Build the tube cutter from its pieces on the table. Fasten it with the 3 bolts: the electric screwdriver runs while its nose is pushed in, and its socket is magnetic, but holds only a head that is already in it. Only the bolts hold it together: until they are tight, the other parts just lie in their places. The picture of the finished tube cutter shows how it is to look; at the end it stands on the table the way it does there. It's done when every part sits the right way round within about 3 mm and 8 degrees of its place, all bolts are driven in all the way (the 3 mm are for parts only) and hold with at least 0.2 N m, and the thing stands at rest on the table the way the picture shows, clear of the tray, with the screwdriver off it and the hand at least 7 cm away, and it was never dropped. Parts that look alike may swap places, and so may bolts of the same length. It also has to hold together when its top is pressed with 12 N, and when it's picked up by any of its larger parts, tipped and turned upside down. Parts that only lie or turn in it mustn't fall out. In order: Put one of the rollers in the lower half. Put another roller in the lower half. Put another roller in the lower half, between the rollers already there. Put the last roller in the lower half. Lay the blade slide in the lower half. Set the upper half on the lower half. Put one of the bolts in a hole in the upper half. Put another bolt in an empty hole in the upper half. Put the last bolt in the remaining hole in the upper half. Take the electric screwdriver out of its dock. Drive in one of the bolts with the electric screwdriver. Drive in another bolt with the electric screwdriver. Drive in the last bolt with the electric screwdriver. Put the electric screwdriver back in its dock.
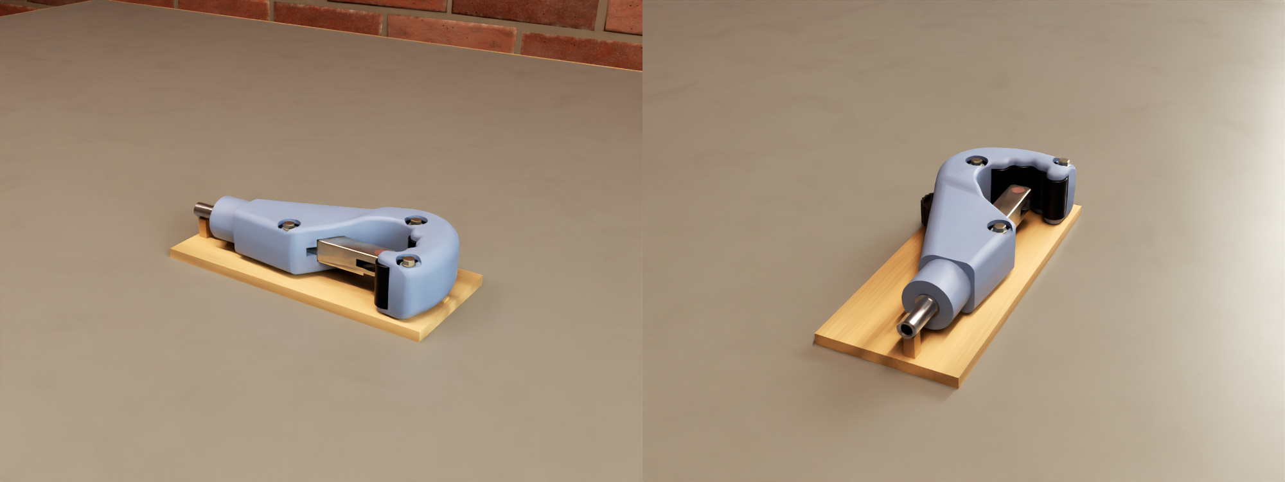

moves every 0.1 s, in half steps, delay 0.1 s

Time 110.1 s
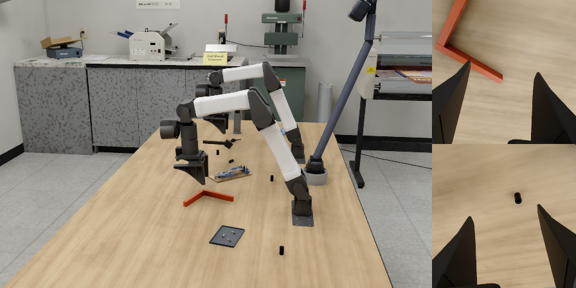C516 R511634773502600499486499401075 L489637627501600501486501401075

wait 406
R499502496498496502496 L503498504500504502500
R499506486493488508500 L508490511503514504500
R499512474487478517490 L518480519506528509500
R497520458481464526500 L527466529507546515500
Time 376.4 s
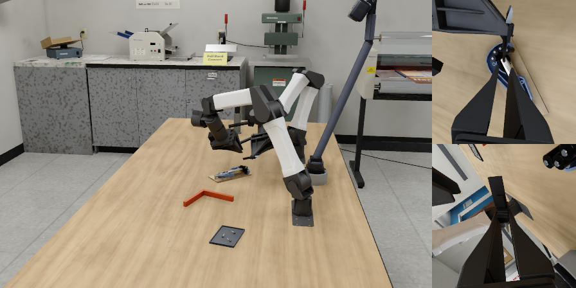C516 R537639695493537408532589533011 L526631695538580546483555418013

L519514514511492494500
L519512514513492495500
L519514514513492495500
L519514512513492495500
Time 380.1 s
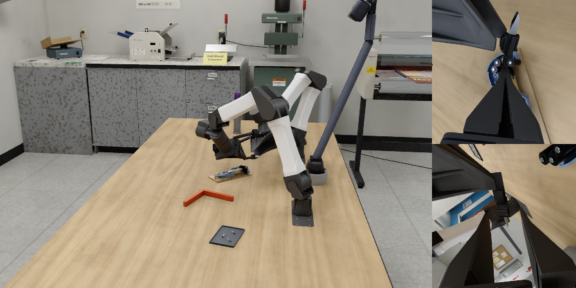C516 R537637699492537408532589533036 L530639699537572559494565425000

R501468533497498505500
R503478522
hold
hold
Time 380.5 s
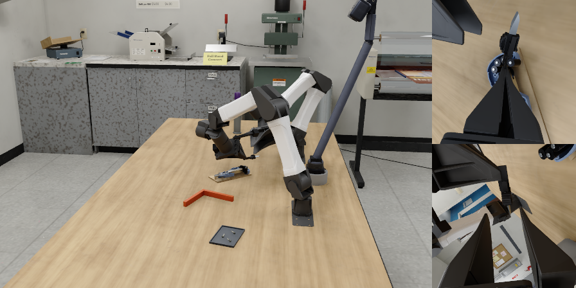C516 R537634704492537407531589533036 L531639699537572559494565425000

hold
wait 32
R496486501498502502500 L504494501500498498500
R484480510504510499500 L499502504491494498500
R468472525509520496500 L491508508483486495500
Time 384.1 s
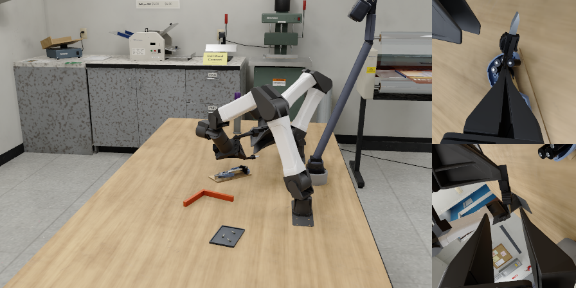C516 R537634704492537407531589533036 L531639699537572559495565424000

R453462549521534492500 L484514512468474494500
R450454574528546486500 L477514517460462492500
R460446594533554483500 L473516518451454492500
R477440607533554481500 L469512517447446493500
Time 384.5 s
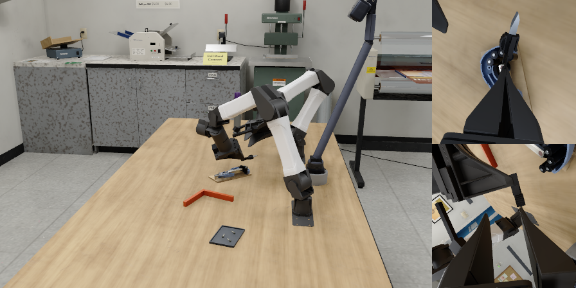C516 R530628713477549416543583536036 L528641700531580551510550414000

R496440607531550483500 L464506516448442495500
R509442600529546484500 L462498514449440498500
R520448588524540487500 L460500512454438504500
R524452577520534490500 L459508511457440507500
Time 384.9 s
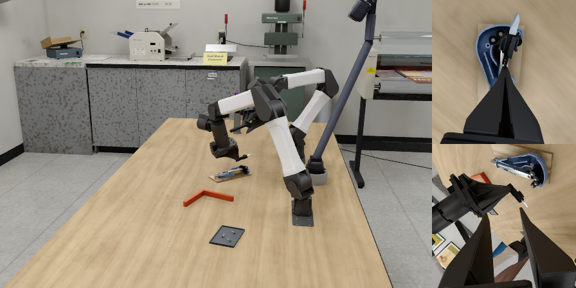C516 R529620730462566436562570535036 L522641703519593533541523412000

R528458566517528492500 L460520506463444508500
R531462559517524492500 L462526506468448511500
R529466551513522493500 L466526505474456512500
R528468545511520494500 L470524504480464510500
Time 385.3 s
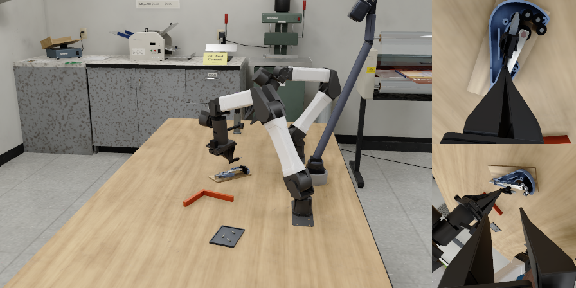C516 R534614740457575449571563532036 L516644703506598516567508427000

R522474536509516496500 L478526503485474507500
R516482527508512498500 L486530501489482504500
R510488516 L494530501
L498528502
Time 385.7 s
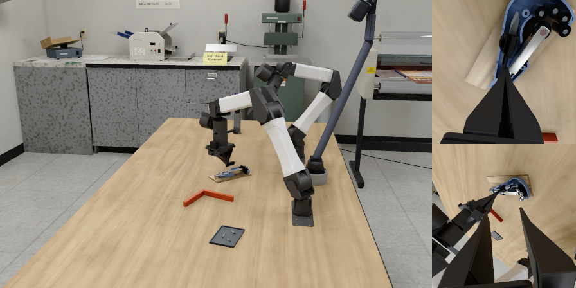C516 R537611746455578457575559530036 L512648703500600508577505437000

L502526500
L504524499
hold
hold
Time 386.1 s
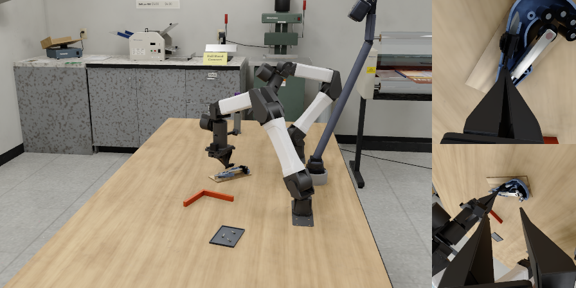C516 R537611746455579457575559530036 L512650704499600509578506437000

L504514497
hold
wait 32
L502514498
L500518498
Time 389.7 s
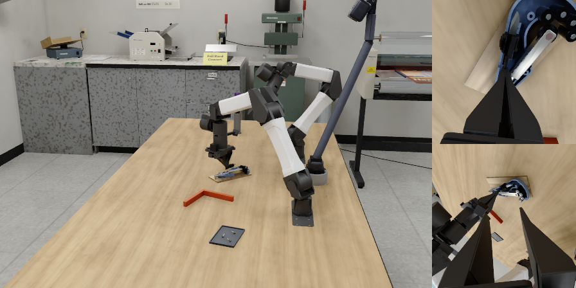C516 R537611746455579457575559530036 L512650704499600509578506437000

L500522498
L502524498
L502524500
L502524500
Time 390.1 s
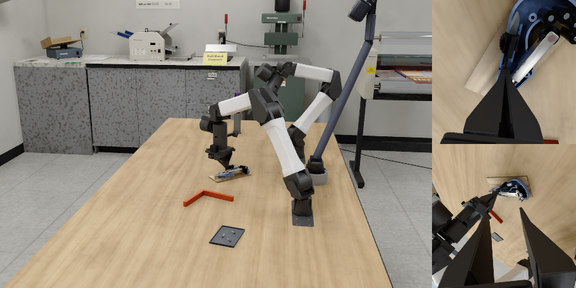C516 R537611746455579457575559530036 L512652704499600509578506437000

L502522498496498499500
L503520495
L503520493
L504520491493500497500
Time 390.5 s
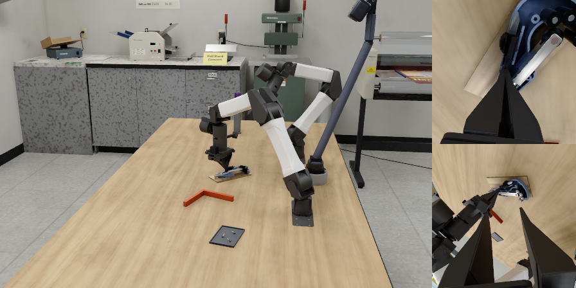C516 R537611746455579457575559530036 L512653704499600508578506438000

L504520491
hold
L505516493
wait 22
L504516491493500497514
L504516491493500497509
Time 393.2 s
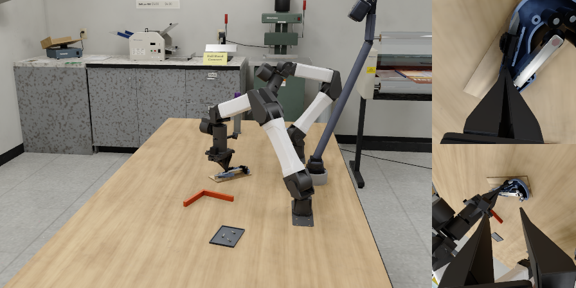C516 R537610746455579457575559530036 L512654704499600508578506438000

hold
hold
hold
hold
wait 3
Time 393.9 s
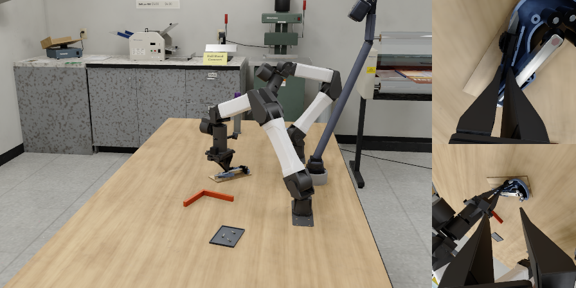C516 R537610746455578457575559530036 L512654703499600508578505438008

hold
hold
hold
hold
hold
hold
hold
hold
hold
hold
hold
hold
hold
hold
hold
hold
hold
hold
hold
hold
hold
hold
L503514493
hold
L503512495496500499500
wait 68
R501494506500504500500 L501510496
R495498513499510496500 L500494500500498500500
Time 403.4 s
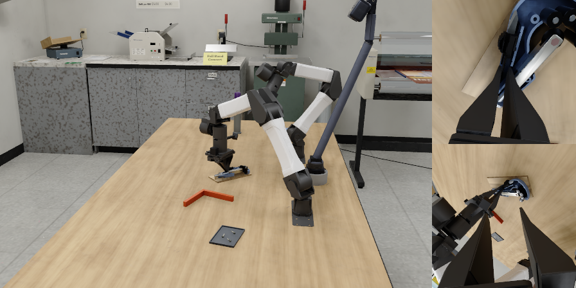C516 R537610746455578457575559529036 L512654703500600507578505438008

R485502524498520492500 L497474505504498501500
R476506544495538487500 L495458503
R472508561490554484500 L494444501504502501500
R470512574488566480500 L495438497507506503500
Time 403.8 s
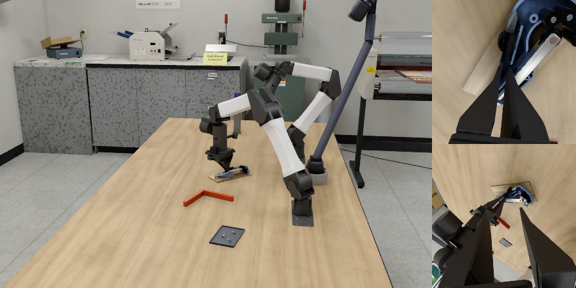C516 R535611750454580462582555517036 L512652703500600507579505438008

R472514581486574481500 L499438494507512505500
R477512585486576482500 L506448489507518505500
R483512587484578483500 L511458483507526505500
R486514589484578483500 L514460479508534509500
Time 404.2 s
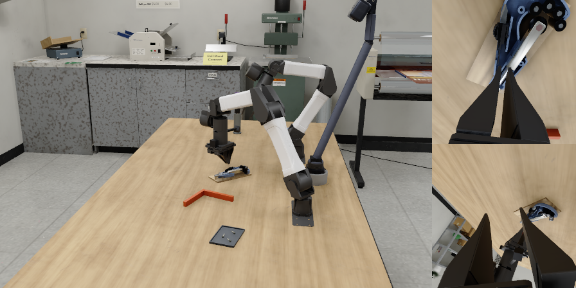C516 R531615764451584476587544477036 L513645702500600509573507432008

R488514590483578485500 L519460472508542511505
R494514589483578487500 L523458465509552512500
R500514588483580487500 L526456460509562514500
R504514587485580487500 L527454453510570516500
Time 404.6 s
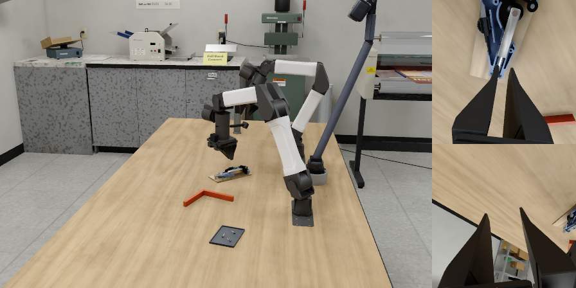C516 R531618778452587489570531436036 L515639697497599514553513416013

R506516587485580489500 L528454449510574520503
R510516586486580491500 L525456446511576522500
R514518585484580491504 L525456442509578525500
R518518586484580493500 L520460441510578527500
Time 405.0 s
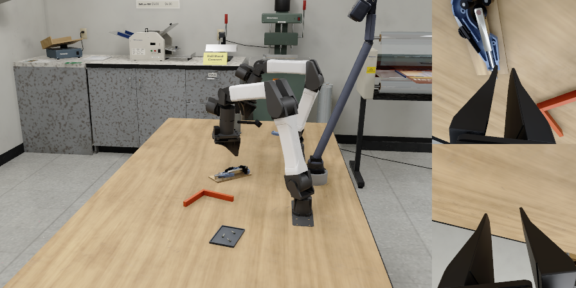C516 R533621792457590502535519408036 L520632689493598521510521403016

R522518587484580493500 L516464441508578529504
R528520586487580495500 L515468444507578531500
R530522586487580495503 L513472444505578532500
R536524584487582497500 L511474445505576532500
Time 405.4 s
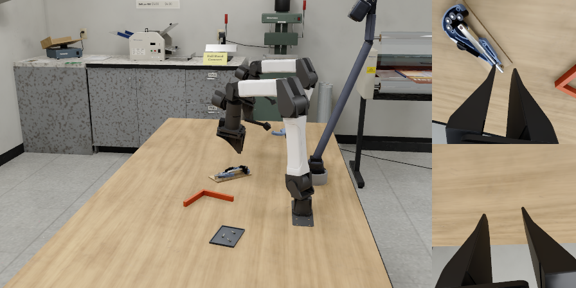C516 R538625805465593511490508401043 L523626679488595528462522410020

R538526584487582497500 L509476445503574534503
R541526581489582496500 L505478448503574536500
R545528578489580496500 L502478453501574536500
R549528578489580498500 L501480455500574539500
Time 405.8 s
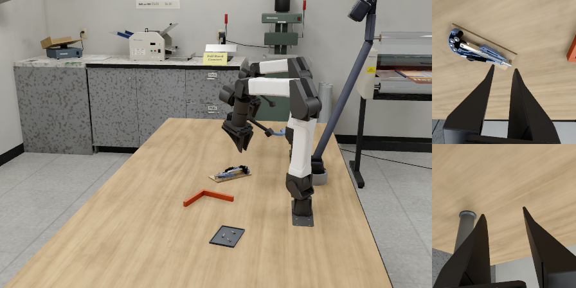C516 R545630818475595518445501416043 L525622670484592535424511436023

R553530577491580498500 L499480457500572541503
R558530574491582498500 L498480460498572541500
R562530573491582498500 L497480464496570542500
R568528572491582498500 L496480470497568544500
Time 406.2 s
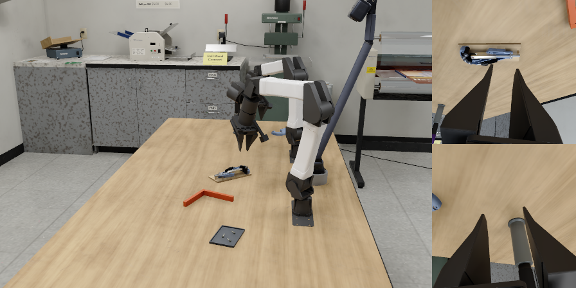C516 R554635830486597521413498450043 L525618662479588542404490475026

R572530571493582497500 L497482474495566544504
R575532568493580497500 L497484478494562542500
R577534564495578497500 L498486482496556538500
R577534557496572499500 L499488486495550534500
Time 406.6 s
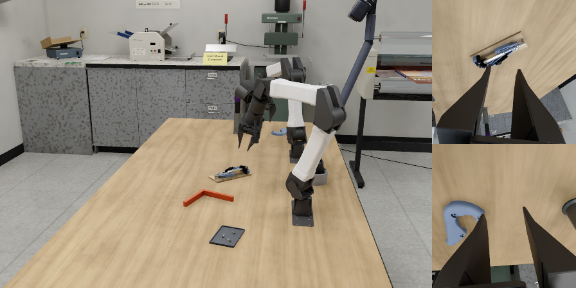C516 R566640840497598519400498496043 L524615658475584548407465512030

R574534550498568498500 L500488490496544531500
R568530543498560498500 L499490494496538529500
R563528540498552498500 L499490494497534527500
R558524535498546498500 L501492496497530523500
